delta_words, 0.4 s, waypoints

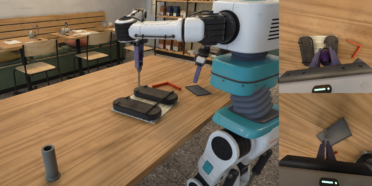R 355 514 1371, -16 99 7, -40 0 -92, 7. L -3 361 1209, 0 100 0, 43 0 90, 32. Base. Camera 565, 0 40 92, 100 0 0

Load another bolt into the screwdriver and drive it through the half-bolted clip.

R right 3 up 11 away 4 tipaway 1 cw 31 tipleft 1 open 2 L up 1 close 32 B500500500
